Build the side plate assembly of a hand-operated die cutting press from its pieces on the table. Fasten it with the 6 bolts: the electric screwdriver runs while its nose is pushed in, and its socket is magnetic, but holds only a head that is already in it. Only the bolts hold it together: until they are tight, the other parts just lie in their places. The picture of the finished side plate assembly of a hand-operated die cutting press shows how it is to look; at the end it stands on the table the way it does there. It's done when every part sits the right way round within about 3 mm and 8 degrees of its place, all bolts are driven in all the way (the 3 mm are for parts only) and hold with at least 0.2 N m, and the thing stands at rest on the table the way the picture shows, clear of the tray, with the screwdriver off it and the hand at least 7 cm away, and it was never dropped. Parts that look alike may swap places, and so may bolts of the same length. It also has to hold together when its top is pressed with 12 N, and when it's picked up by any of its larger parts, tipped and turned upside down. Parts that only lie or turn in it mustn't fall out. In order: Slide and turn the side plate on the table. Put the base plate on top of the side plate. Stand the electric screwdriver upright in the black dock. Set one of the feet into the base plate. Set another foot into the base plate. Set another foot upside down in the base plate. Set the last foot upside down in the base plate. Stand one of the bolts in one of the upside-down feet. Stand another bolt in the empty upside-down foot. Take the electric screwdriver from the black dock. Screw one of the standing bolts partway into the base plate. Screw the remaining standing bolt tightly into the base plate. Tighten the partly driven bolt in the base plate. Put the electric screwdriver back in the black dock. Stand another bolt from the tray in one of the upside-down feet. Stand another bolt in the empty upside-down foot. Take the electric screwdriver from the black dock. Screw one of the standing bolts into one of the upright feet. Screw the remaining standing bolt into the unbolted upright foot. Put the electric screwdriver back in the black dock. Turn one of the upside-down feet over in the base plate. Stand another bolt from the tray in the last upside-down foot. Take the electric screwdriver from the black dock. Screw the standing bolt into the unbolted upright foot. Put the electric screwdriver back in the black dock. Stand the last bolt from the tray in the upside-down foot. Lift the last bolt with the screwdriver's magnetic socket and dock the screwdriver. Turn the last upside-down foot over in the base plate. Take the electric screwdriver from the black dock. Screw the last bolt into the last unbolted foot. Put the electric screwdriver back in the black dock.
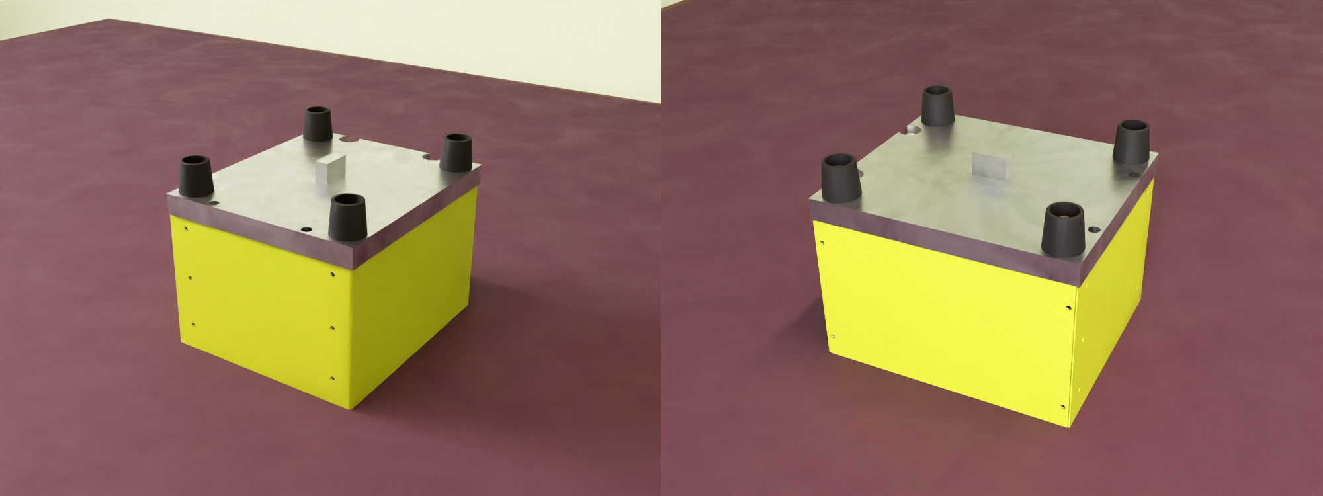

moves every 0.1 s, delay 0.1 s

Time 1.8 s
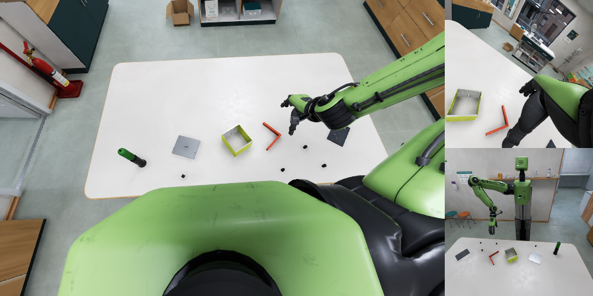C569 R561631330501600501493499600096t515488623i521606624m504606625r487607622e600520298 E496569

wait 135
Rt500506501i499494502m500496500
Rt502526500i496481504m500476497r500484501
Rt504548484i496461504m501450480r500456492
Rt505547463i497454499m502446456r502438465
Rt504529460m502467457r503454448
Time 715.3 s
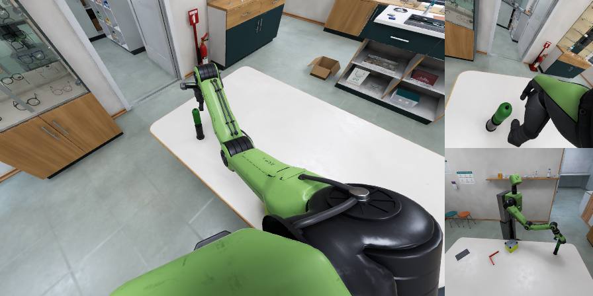C556 R474631397493599491477507597029t516517608i516579611m506543575r490540566e512606315 E478556

R517504499493516503500t501512499i501490498
R517503500492516503500t501508500i502488500
R517502500493516503500i501488500
R517502500493516502500t500502500i500495500
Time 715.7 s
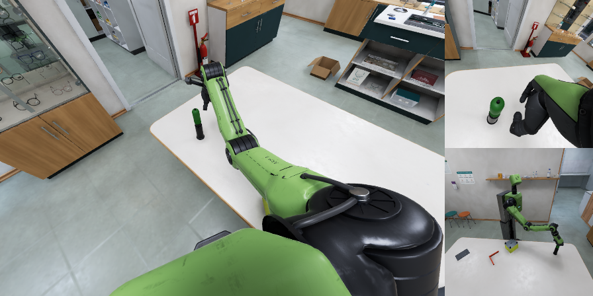C556 R481632396484597483500518598010t518529607i518566608m506543575r490540566e516606316 E478556

R518503499493516502500t500504500i501495500
R517503500494516502500t499502500i500498500
R517504500494517502500t500500498i501492497m500501498r500500499
R517503500494517502500t501507495i502487494m500500497r500500497
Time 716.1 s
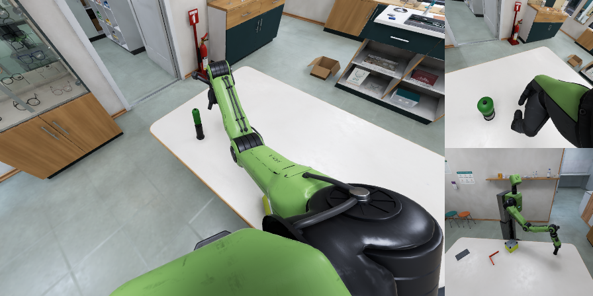C556 R488633396476595478523527594004t517533607i518561608m506543574r490540566e520605318 E478556

R517501500495517502500t502512492i503484491m500500497
R518501500495516501500t502511495i502491495m500500497r500500497
R518502499495516501500t499497504i498509505m500500502r500500503
R518502499495517501500t499497504m500500504
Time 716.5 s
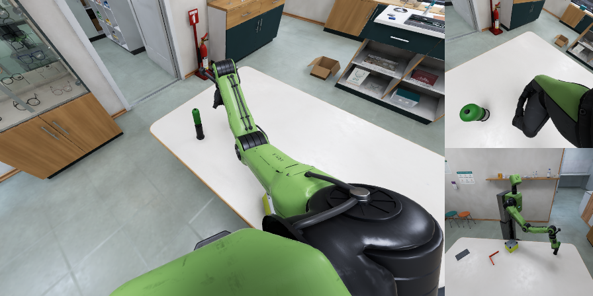C556 R495634396468592478544535583000t518539603i520550603m506543570r490540562e523605319 E478556

R519501499496517501500
R519501499496517500500
R519501498496517500500
R519500498496518500500
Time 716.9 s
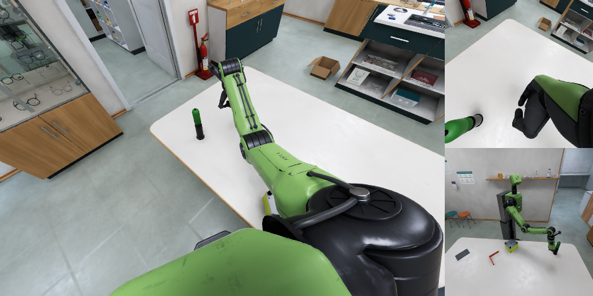C556 R503635395462590481563541566000t518536606i518559608m506543575r490540566e527604320 E478556

R518500499496517500500
R518499499497516500500
R516499499497514499500
R511500499498510500500
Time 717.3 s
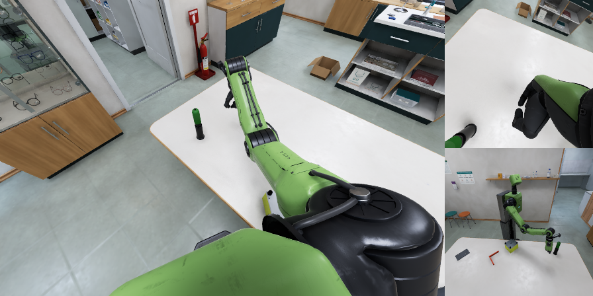C556 R510635395458590487577543547000t517536606i518559608m506543575r490540566e530604321 E478556

R507499499499506500500
hold
hold
R500501500500500500500
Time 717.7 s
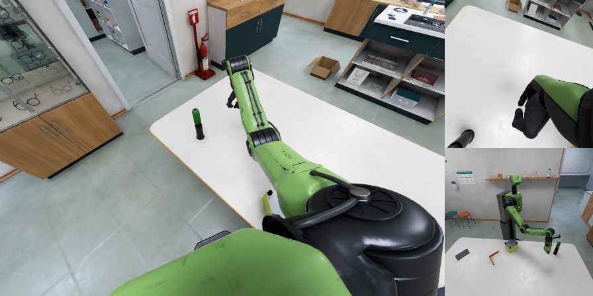C556 R513634395457590489581544540000t517536606i518559608m506543575r490540566e532603321 E478556

hold
R500500500 B500500499
R503499499 B499500492
R511499499500502499500 B497500479
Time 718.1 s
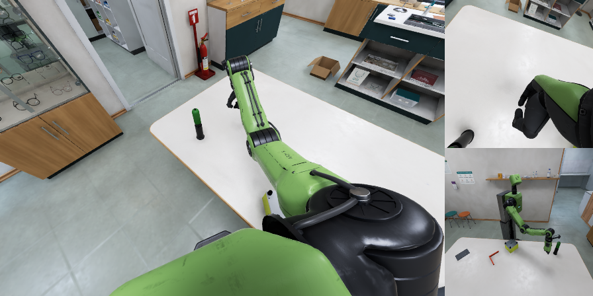C556 R513635395457590489581544540000t517536606i518559608m506543575r490540566e532603321 E478556

R522500499500505497500 B494500464
R530499498500506497500 B492500450
R533499498500506496500 B490501439
R530499498500506496500 B489501431
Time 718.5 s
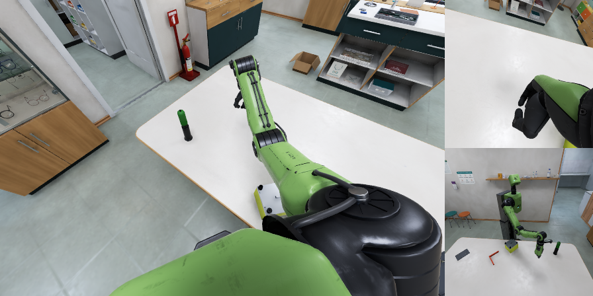C556 R523634394460591492585540534000t517536606i518559608m506543575r490540566e534604322 E478556

R523499498500505497500 B488501428
R515499498500503498500 B488501427
R508500499500502499500 B488501429
R501500499 B489501434
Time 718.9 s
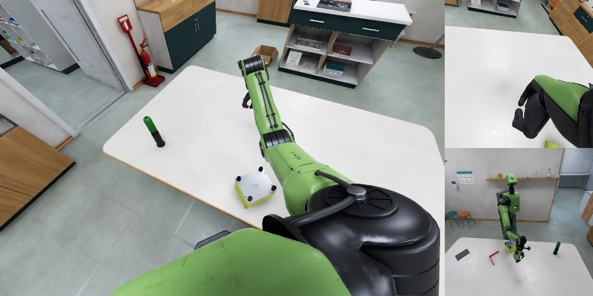C556 R532634394464593494589537529000t517536606i518559608m506543575r490540566e539604322 E478556

R493500500500499501500 B491501443
R485500501500496502500 B493500454
R477500502500495503500 B495500468
R471500501500494504500 B497500483
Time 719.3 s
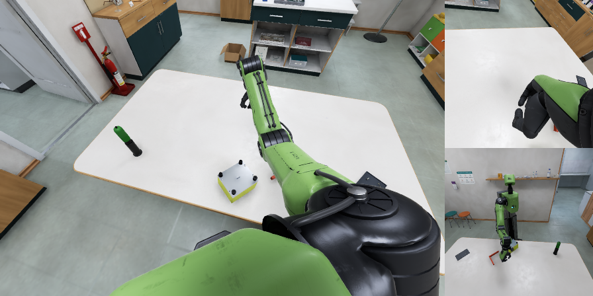C556 R527634394462592493587538531000t517536606i518559608m506543575r490540566e539604322 E478556

R469500501500494504500 B500500491
R476501501500495503500 B506500485
R494501501500499501500 B512500470
R516501501500503498500 B518499454
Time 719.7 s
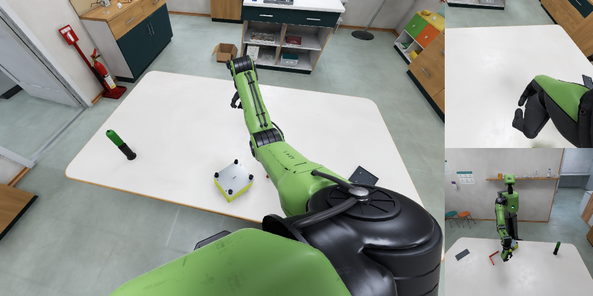C556 R517634395459590490583542537000t517536606i518559608m506543575r490540566e534604321 E478556

R529500500500506497500 B523499442
R530500499500506497500 B526499434
R523500499500505497500 B527498430
R516500498500504498500 B528498427
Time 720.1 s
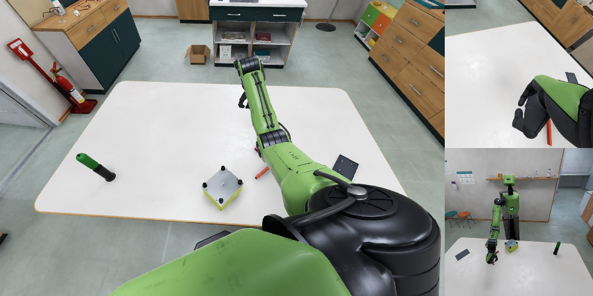C556 R528635394462592493587538531000t517536606i518559608m506543575r490540566e537604320 E478556

R509500498500502499500 B527498432
R499500500500500500500 B524499441
R490500501500498501500 B519499451
R480499501500496502500 B513499465
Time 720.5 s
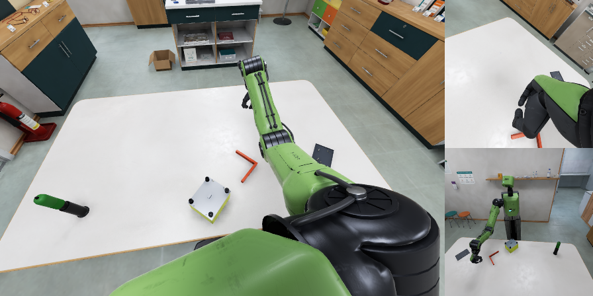C556 R530635394463593494588537529000t517536606i518559608m506543575r490540566e540605320 E478556

R474499500500494503500 B507500480
R468499500501493504500
R467500500500493504500
R475499500500495503500
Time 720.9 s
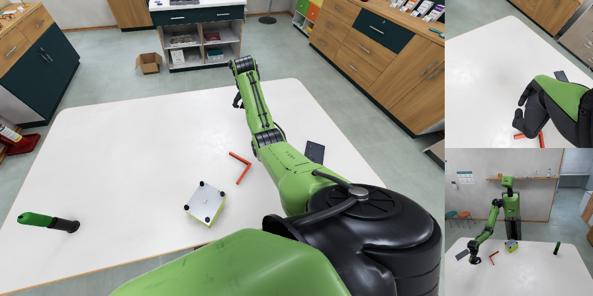C556 R518635394459591491583542537000t517536606i518559608m506543575r490540566e536604321 E478556

R486499501500497502500
hold
R499500500
hold
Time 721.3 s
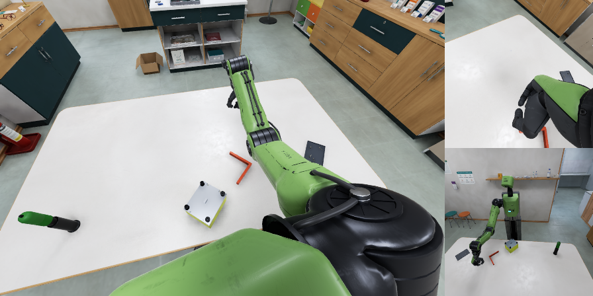C556 R513634395457590489581544540000t517536606i518559608m506543575r490540566e532603321 E478556

hold
hold
hold
R502501500
R506505499500502499500
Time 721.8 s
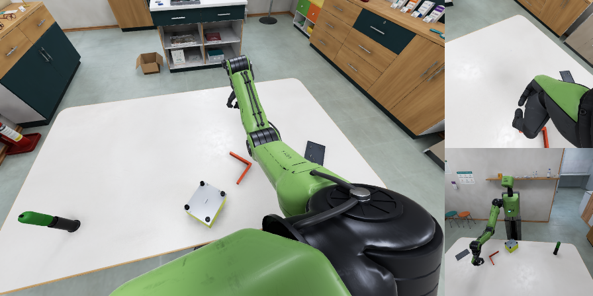C556 R513634395457590489581544540000t517536606i518559608m506543575r490540566e532603321 E478556

R513511498500505498500
R522520497499508497500
R529527496499510497500
R535531494500512496500
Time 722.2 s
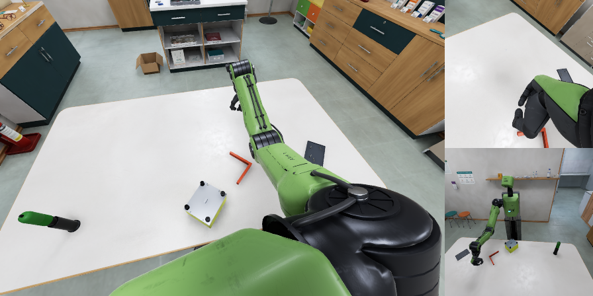C556 R518639394458590491584542534000t517536606i518559608m506543575r490540566e535605320 E478556

R538532491500513495500
R540531489500513494500
R540530486500512494500
R541527485501512494500
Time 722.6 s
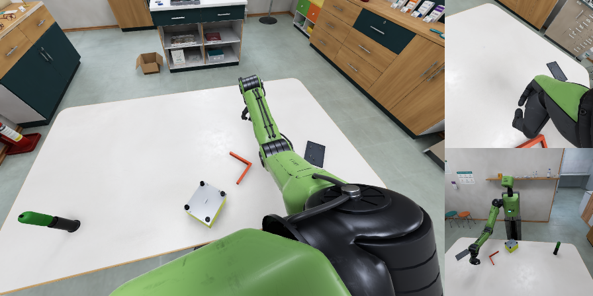C556 R534653391464593498592536518000t517536606i518559608m506543575r490540566e543611315 E478556

R542525485501512494500
R541523486501512494500
R541523485501511494500
R542522484501511493500
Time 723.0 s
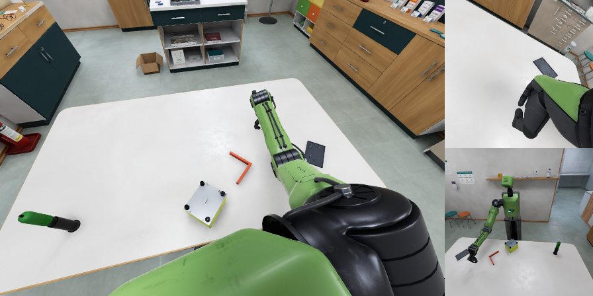C556 R552664385473596505596527501000t517536606i518559608m506543575r490540566e553615309 E478556

R543520482502511493500
R544518481503511492500
R544517480502510492500
R544514480502510492500
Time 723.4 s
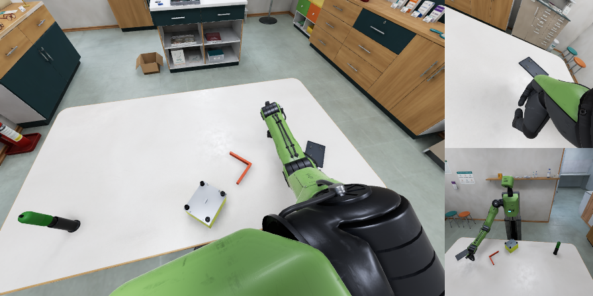C556 R570673378484598511597518486000t517536606i518559608m506543575r490540566e562618302 E478556

R545512480503510492500
R544510480504509492500
R544508480503508492500
R544505479504508491500
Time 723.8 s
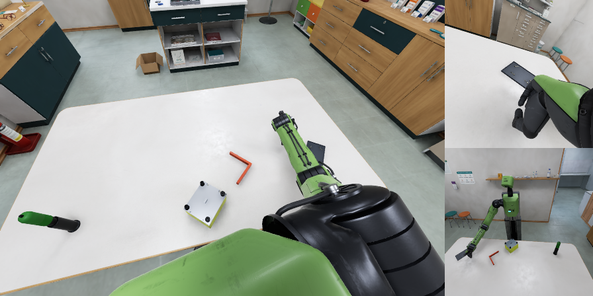C556 R590679370497599516596507473000t517536606i518559608m506543575r490540566e572618295 E478556

R544502478504508491500
R541502478504507491500
R536501481504506492500
R527500486503505494500
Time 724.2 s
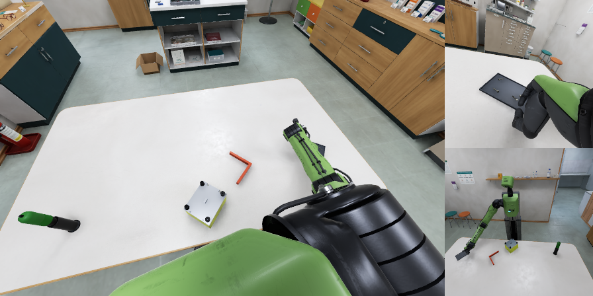C556 R609681361512597521592497462000t517536606i518559608m506543575r490540566e581617288 E478556

R516499492
R507499496500501498500
hold
hold
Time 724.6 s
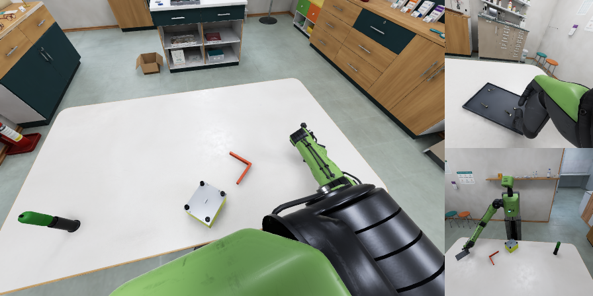C556 R617681357519595523590493458000t517536606i518559608m506543575r490540566e585616285 E478556

hold
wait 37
R501502502499500501500
R502504504497500501500
R503507507494500503500
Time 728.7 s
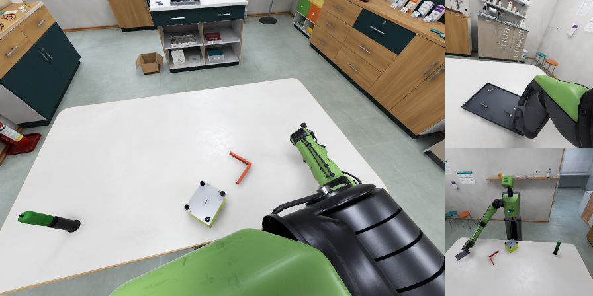C556 R617681358518596522590493458000t517536606i518559608m506543575r490540566e585616286 E478556

R505510508492499505500
R504510508491499505500
R503508507492500506500
R502507504495500505500
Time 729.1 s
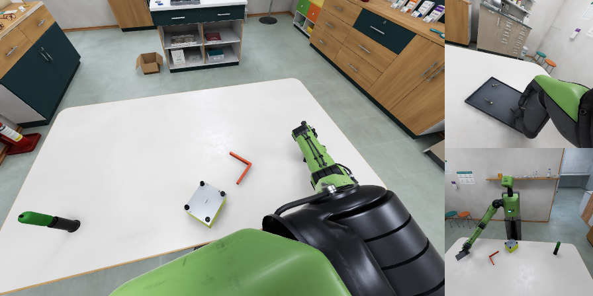C556 R619685360511599511591494459000t517536606i518559608m506543575r490540566e580614294 E478556

R500507501497500503500
R500506500
R500503500501500501500
R500502500
